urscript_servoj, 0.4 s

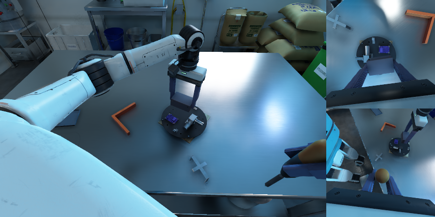R joints 104 58 -97 117 -64 66 146, 399 -116 1009, 0 50 -87, 100 0 0, 34. L joints 68 28 -60 70 -114 101 -143, 568 222 871, -1 0 -100, -4 100 0, 86. Torso joints 355. Base. Head 33 47. Camera 137 43 1323, 57 37 -74, 54 -84 0
servoj([1.8238, 1.0042, -1.6897, 2.0417, -1.1249, 1.1509, 2.5426]) # right
rq_move(188) # right
servoj([1.1891, 0.4969, -1.0483, 1.2229, -1.9984, 1.7596, -2.4983]) # left
rq_move(83) # left
set_torso([0.355])
set_base([0.000, 0.000, 0.0000])
set_head([0.5711, 0.8290])

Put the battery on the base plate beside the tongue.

servoj([1.8248, 1.0057, -1.6883, 2.0418, -1.1224, 1.1523, 2.5415]) # right
rq_move(255) # right
servoj([1.2534, 0.3226, -1.1097, 0.9173, -2.0285, 1.6594, -2.7431]) # left
rq_move(103) # left
set_base([0.000, 0.000, 0.0005])
set_head([0.5688, 0.8285])
